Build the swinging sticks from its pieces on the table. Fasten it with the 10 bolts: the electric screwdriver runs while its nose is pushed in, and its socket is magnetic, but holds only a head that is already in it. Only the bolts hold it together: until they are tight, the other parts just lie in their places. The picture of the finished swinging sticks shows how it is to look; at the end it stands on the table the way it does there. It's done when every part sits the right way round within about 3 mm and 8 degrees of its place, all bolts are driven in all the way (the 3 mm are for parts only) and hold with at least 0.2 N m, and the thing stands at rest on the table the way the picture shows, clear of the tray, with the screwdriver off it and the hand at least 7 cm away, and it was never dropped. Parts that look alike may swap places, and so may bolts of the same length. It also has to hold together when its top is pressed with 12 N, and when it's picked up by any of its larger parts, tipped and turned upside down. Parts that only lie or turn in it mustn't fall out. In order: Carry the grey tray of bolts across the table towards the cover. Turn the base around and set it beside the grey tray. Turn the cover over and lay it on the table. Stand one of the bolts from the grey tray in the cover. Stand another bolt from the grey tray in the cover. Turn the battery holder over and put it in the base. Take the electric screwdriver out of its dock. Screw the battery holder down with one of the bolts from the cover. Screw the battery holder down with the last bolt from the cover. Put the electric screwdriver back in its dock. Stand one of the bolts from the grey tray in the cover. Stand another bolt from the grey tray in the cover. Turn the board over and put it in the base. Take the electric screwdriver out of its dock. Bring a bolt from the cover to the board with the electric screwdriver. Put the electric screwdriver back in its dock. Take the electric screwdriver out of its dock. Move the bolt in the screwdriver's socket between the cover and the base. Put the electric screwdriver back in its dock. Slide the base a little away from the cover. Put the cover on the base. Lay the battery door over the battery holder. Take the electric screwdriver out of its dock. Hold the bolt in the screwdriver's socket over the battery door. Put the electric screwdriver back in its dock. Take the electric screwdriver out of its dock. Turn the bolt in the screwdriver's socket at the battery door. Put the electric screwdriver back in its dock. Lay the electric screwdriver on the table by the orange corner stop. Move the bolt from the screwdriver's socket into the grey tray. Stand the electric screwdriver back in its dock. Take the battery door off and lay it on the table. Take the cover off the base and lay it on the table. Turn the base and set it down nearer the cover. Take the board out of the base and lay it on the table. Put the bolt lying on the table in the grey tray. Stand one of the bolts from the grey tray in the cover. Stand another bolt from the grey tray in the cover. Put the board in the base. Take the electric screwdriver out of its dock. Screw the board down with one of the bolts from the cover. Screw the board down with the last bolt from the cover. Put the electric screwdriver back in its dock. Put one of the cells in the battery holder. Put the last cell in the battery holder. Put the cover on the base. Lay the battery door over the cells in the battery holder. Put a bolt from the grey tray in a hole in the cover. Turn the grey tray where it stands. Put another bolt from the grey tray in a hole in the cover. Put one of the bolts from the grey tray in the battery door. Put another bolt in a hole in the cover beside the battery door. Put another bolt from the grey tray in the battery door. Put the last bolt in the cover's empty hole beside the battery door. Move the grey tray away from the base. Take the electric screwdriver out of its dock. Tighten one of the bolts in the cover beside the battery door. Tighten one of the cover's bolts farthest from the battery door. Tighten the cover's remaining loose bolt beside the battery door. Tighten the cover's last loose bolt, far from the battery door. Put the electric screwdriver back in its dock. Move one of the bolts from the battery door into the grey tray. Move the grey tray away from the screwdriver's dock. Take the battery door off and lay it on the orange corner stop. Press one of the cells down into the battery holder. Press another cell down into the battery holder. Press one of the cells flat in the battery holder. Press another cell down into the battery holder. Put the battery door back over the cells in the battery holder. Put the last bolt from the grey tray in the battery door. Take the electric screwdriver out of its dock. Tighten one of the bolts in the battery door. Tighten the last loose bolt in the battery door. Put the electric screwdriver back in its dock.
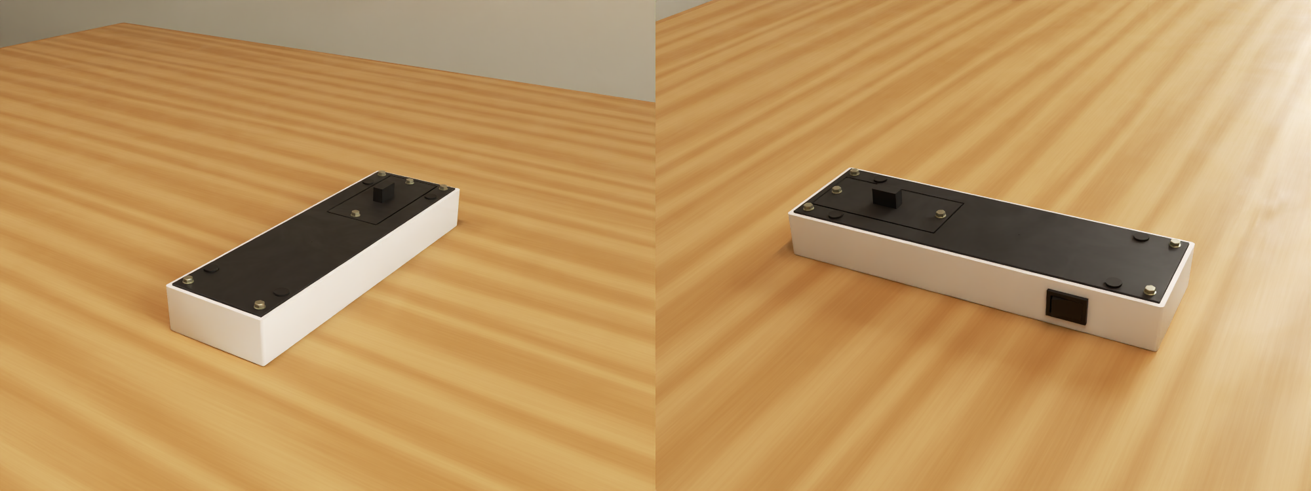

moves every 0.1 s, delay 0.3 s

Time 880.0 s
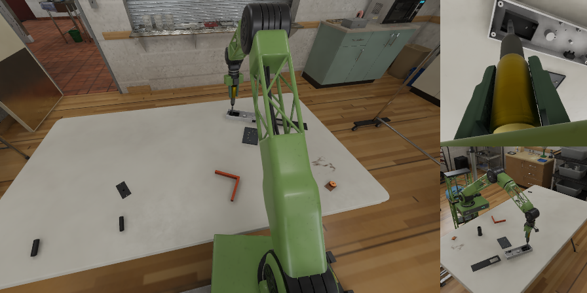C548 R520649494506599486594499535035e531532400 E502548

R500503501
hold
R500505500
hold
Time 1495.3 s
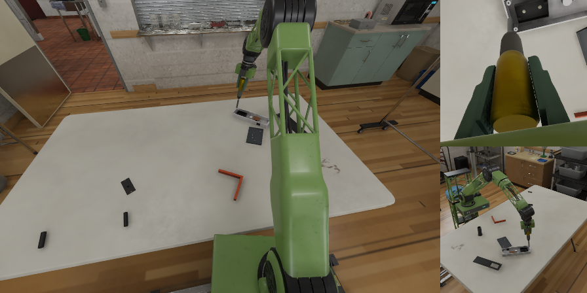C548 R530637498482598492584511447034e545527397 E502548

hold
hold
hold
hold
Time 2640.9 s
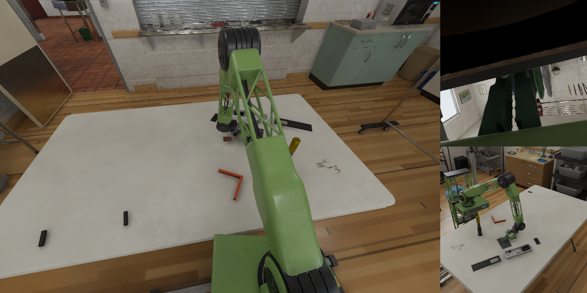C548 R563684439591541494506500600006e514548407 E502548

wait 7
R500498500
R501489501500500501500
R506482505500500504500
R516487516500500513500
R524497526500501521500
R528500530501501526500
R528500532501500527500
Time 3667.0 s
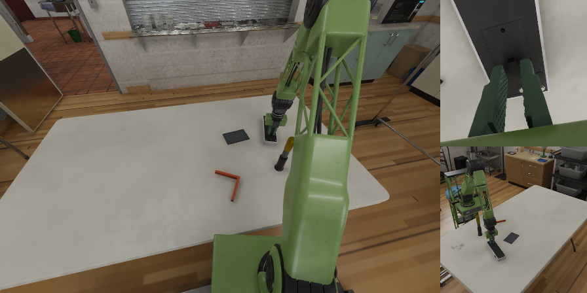C548 R577678437500600499599500487018e568512383 E502548

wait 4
R500502501
R500504500
R500505500
R500504499
R500505499
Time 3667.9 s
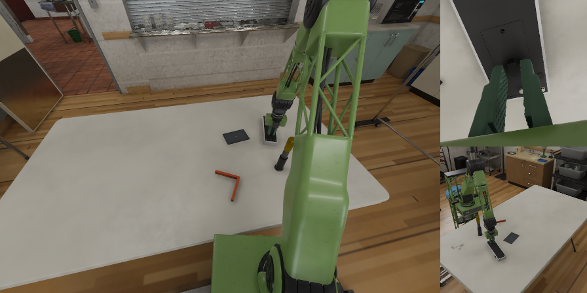C548 R577679437500600499599500487018e568512383 E502548

R500504500
R500502500
hold
R500500500500500500482
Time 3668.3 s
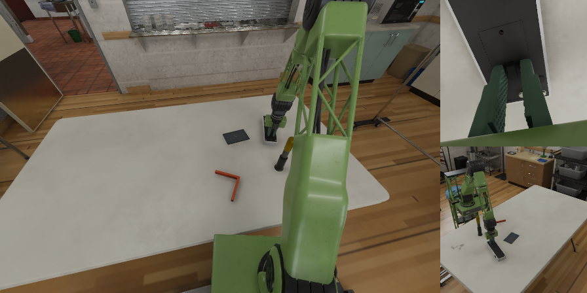C548 R577681437500600499599500487018e568514384 E502548

hold
hold
hold
hold
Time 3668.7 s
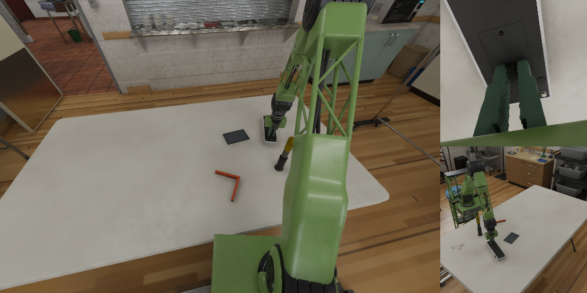C548 R577681437500600499599500487008e568514384 E502548

hold
hold
hold
hold
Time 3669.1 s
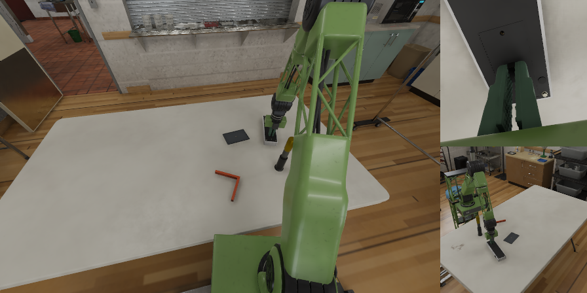C548 R577681437500600499599500487007e568514384 E502548

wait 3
R500498500
R500496500
R500494500
R500492500
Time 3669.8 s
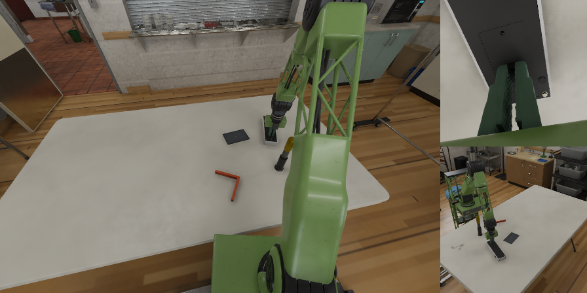C548 R577681437500600499599500487007e568514384 E502548

R500490500
R500491500
R500494500
hold
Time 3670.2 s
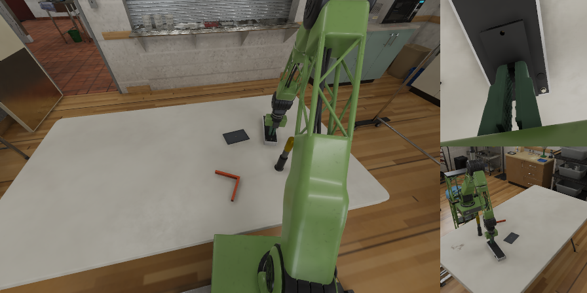C548 R577679437500600499599500487007e568512383 E502548

hold
hold
hold
hold
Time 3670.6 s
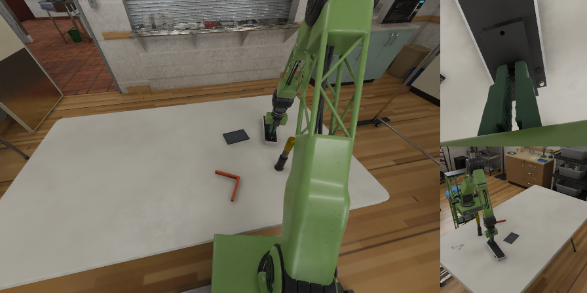C548 R577676437500600499599500487007e568510381 E502548

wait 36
R504500499
R512501496
R519501494
R522501493
R521501493
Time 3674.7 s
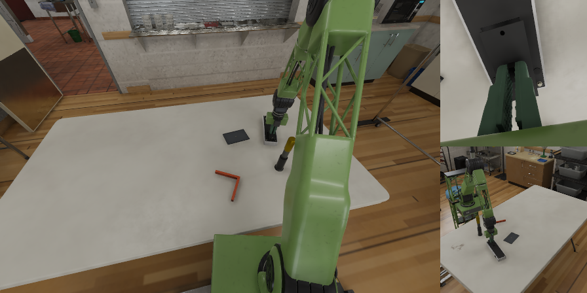C548 R578676436500600499599500488007e568511381 E502548

R516501494
R510501495
R505500497
R502500499
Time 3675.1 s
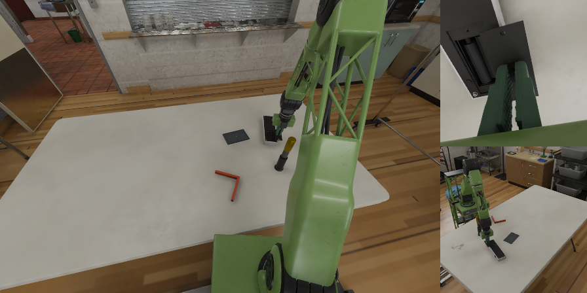C548 R587677433500600499599500487007e575510380 E502548

R501500500499499500500
hold
R500500500500500500500
hold
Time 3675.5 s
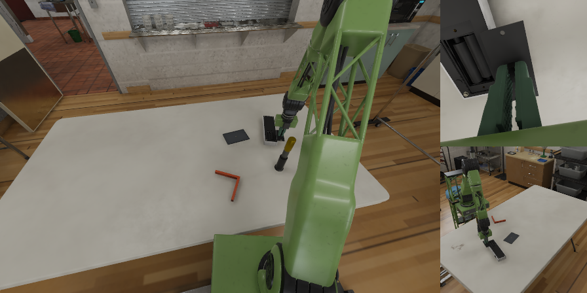C548 R589677432500600499599500488007e577510379 E502548

hold
hold
hold
hold
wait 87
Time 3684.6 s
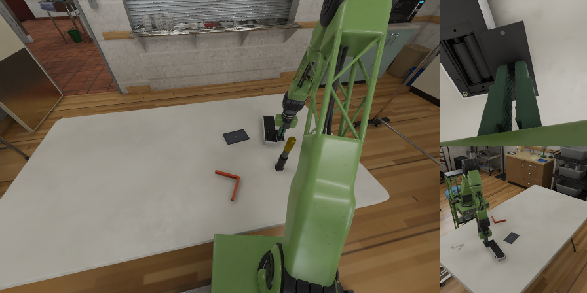C548 R589677432500600499599500488007e577510379 E502548

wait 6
R500497500
R500486500500499500500
R502474498500497500500
R507463491500489500500
R511456487500482500500
R512452485500479500500
R511452486500478500500
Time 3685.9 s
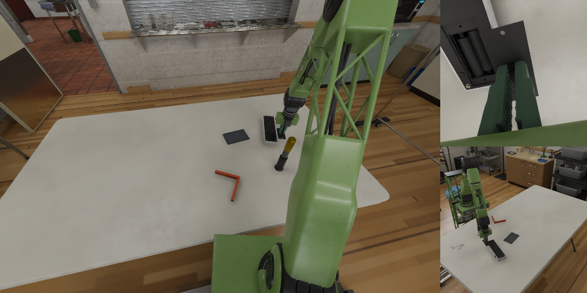C548 R589671432500600499600500490007e576506375 E502548

R511451487500477500500
R512450487499477500500
R512451486499478500500
R511453486500478500500
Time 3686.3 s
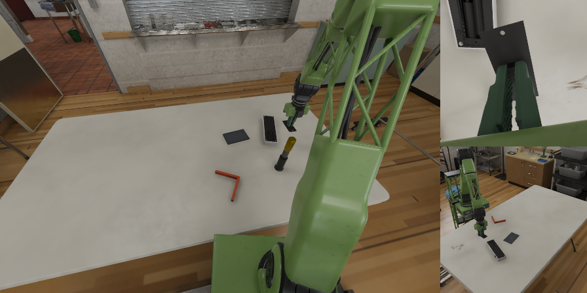C548 R594650426501600500598499521007e576493358 E502548

R511455486500479500500
R510460488500482500500
R506471492500486500500
R504482495500491500500
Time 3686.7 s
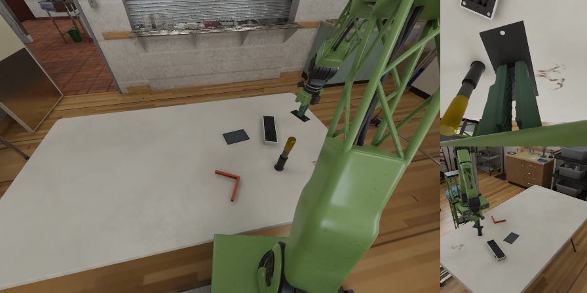C548 R599628419501600500584499554007e575482341 E502548

R502491498499495500500
R501496499
hold
hold
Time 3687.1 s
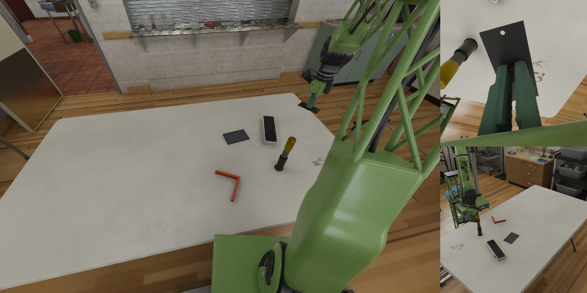C548 R603615415501600501570499571007e573477330 E502548

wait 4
B500501500
B499505498
B497513496
B495521494
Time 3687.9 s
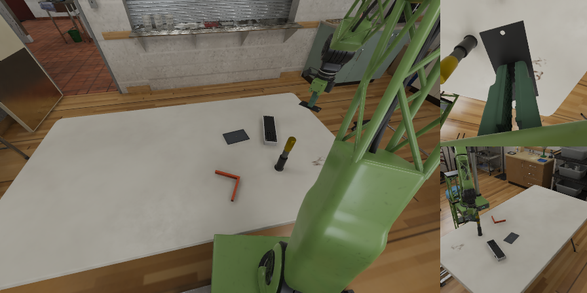C548 R603614415501600500569499572007e573477330 E502548

B493528491
B491534489
B489540487
B488546485
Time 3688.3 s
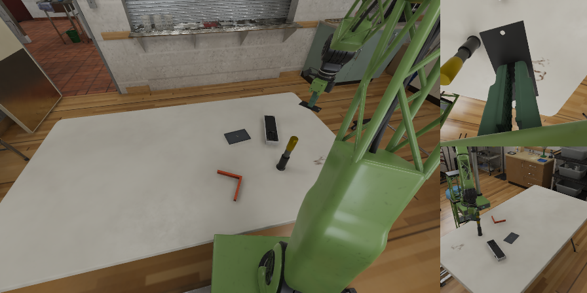C548 R603614415501600500569500572007e573477330 E502548

B486551484
B483555482
B482559481
B480562480
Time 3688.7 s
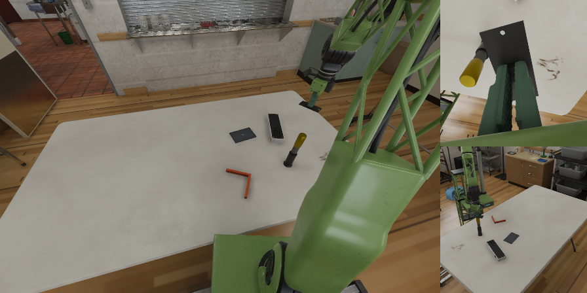C548 R603614415501600500569499572007e573477330 E502548

B478563479
B477564479
B476565479
B475565479
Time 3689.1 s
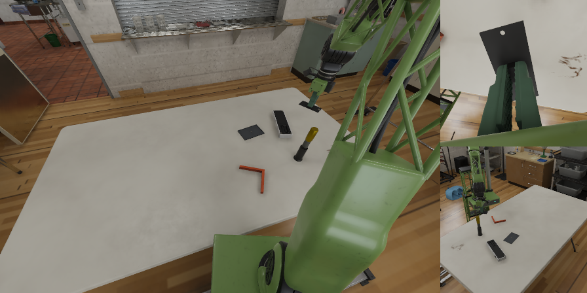C548 R603614415501600500569500572007e573477330 E502548

B473563479
B473560479
B474557480
B475553482
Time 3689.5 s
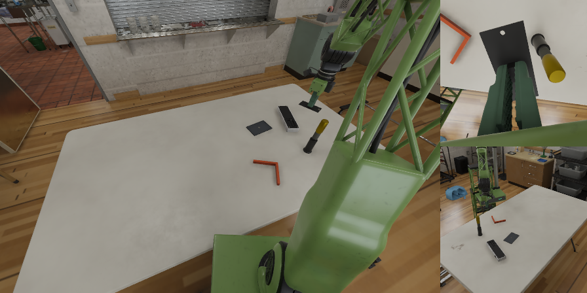C548 R603614415501600500569499572007e573477330 E502548

B476549483
R500500500 B477544485
B479539486
B482534488
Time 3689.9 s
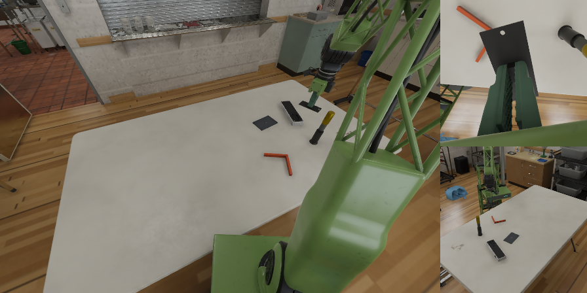C548 R603613415501600500569499572007e573477330 E502548

B485527490
B488520493
B492514495
B496508497
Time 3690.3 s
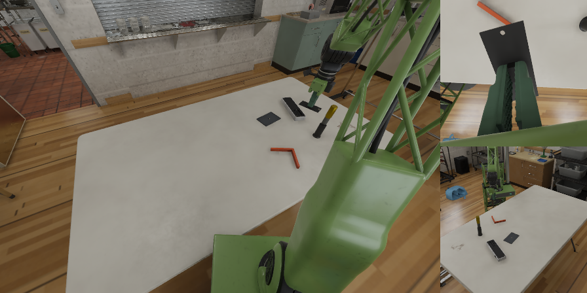C548 R603613415501600500569499572007e573477330 E502548

hold
hold
hold
hold
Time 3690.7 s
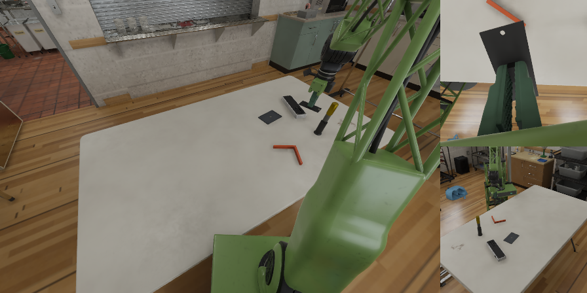C548 R603613415501600500569499572007e573477330 E502548

hold
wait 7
R500503500
R500514500
R501527500
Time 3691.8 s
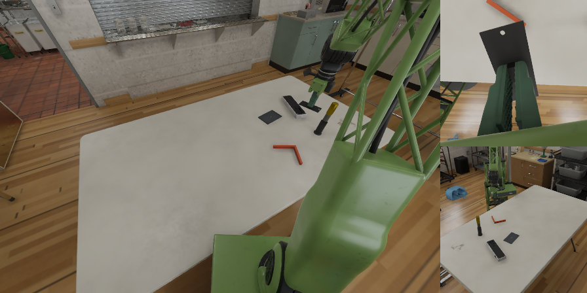C548 R603614415501600500569499572007e573477330 E502548

R501538499
R502544498
R502548498
R502549499500501500500
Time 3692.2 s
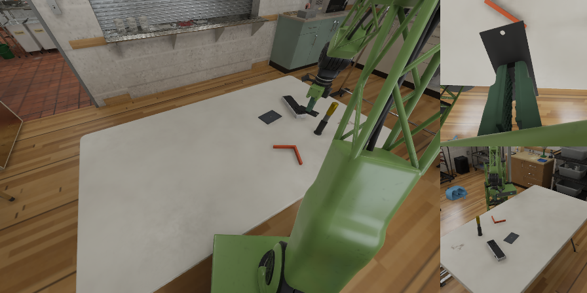C548 R603622415501600500569500572007e575479334 E502548

R504549501
R505548500
R504549499
R501549499
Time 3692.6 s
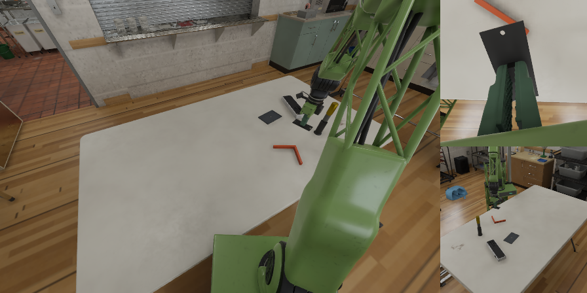C548 R604644414501600500570500572007e580486346 E502548

R501547500
R502540501
R502529500
R501517499
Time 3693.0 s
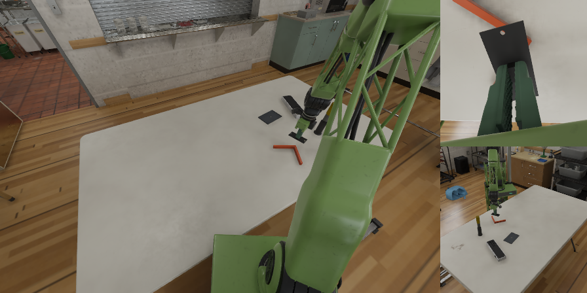C548 R606666414501600500570500571007e586498361 E502548

R501507499
R500503500500501500500
R500501500
hold
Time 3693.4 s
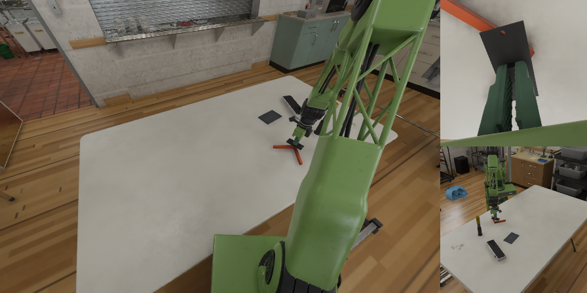C548 R606677414501600500570499571007e590506371 E502548

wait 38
R500501500
R500505500501500500500
R501510501
R502512501
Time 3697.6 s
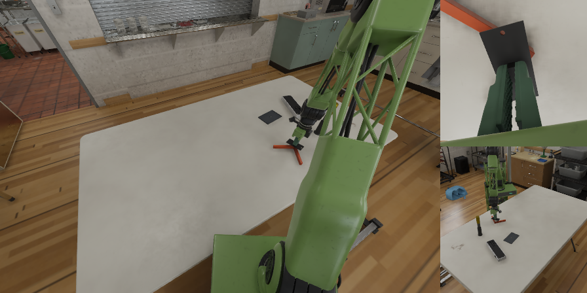C548 R606677414501600500571499571007e590507371 E502548

R502510501501501500500
R500507500
hold
R500501500
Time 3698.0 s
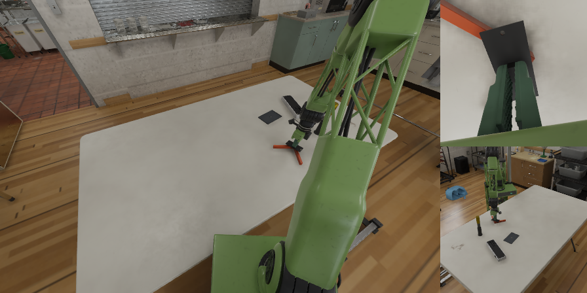C548 R607682415501600501571499571007e592510374 E502548

R500500500
hold
hold
hold
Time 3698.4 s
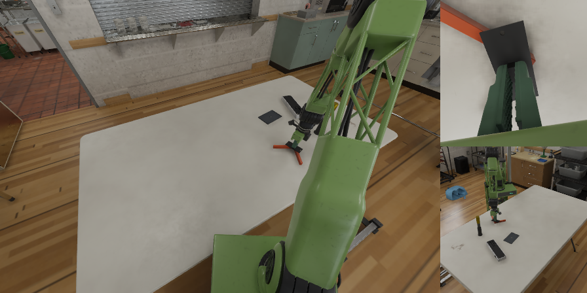C548 R607683415501600501571498570007e592511375 E502548

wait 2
R500503500
R500505500500500501500
R500505501
R500500500
hold
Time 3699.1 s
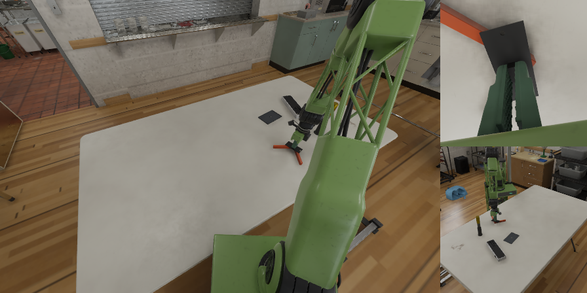C548 R607684415501600501571498570007e592511375 E502548

hold
hold
hold
hold
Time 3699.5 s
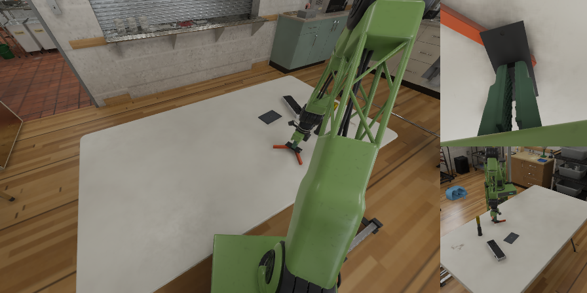C548 R607684415500600501571499570007e593512376 E502548

hold
hold
R500500500500500500514
R501500500500500500513
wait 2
R500497501
R501486501
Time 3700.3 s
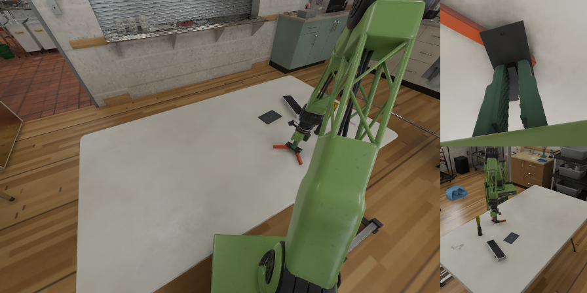C548 R607684415500600501571499570020e593512375 E502548

R501476500
R500476499
R500482500
R500490500
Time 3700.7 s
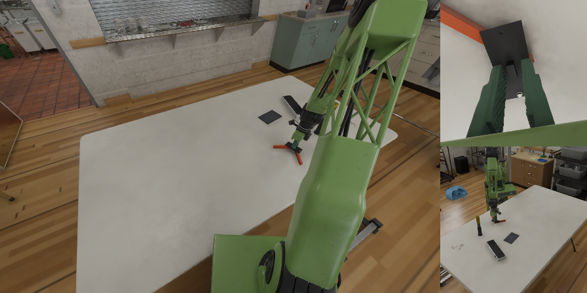C548 R607681415500600501571499570020e592510373 E502548

R499495500
hold
R500499500
hold
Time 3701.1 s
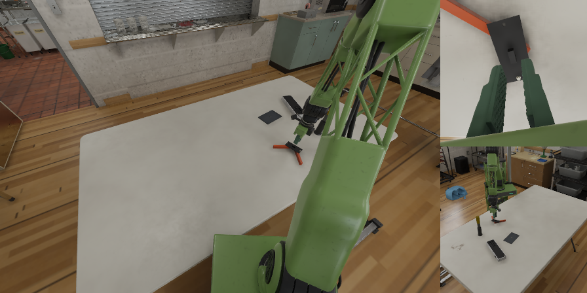C548 R607673415500600501571499570020e590504368 E502548

hold
hold
hold
hold
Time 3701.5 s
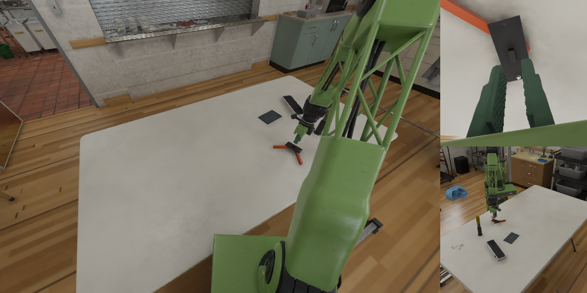C548 R607673415500600501571499570020e590504368 E502548

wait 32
R499500500500501500500
R498501502500507500500
R496501504500513500505
R494501507500519501500
R492500508500524501500
R492500508500527501500
R492500509500528501505
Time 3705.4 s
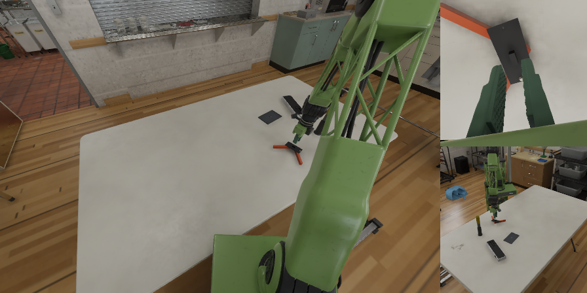C548 R606673416500600501578499562020e589504368 E502548

R493501509500528501500
R492501509499527502500
R491501509500527502500
R490502510500528501506
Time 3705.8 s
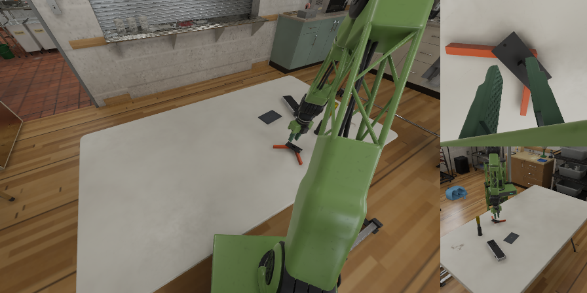C548 R602673420499600501596501527030e587505370 E502548

R490501509499528501500
R490500509499527502500
R491500509500527502500
R491500509500528502506
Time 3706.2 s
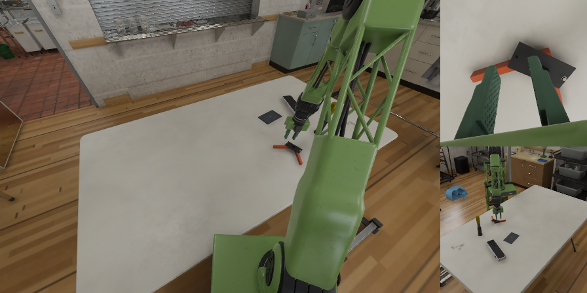C548 R599673424497600502599503484036e585506372 E502548

R491500509499528502500
R491500509499527502500
R492501510499527502500
R493501510499528502506
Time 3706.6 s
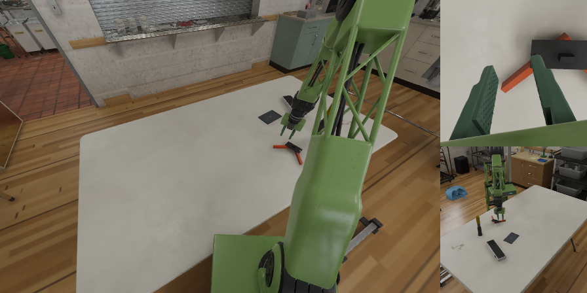C548 R594673428495600502583506444042e582507374 E502548

R492501510499528501500
R491501509499527501500
R491501509499527502500
R492501509499528502506
